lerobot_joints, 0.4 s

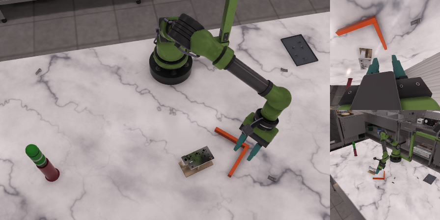R joints 9 42 53 95 -88 87 -87, 449 140 116, 26 -35 -90, 79 61 -1, 39. Camera 816 -187 1096, -49 10 -86, 20 98 0
{"j1.pos": 8.5, "j2.pos": 41.7, "j3.pos": 53.4, "j4.pos": 95.3, "j5.pos": -88.0, "j6.pos": 86.8, "j7.pos": -87.2, "grip.pos": 42}

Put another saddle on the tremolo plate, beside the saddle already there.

{"j1.pos": 11.5, "j2.pos": 54.8, "j3.pos": 60.6, "j4.pos": 80.4, "j5.pos": -76.1, "j6.pos": 86.8, "j7.pos": -109.4, "grip.pos": 42}
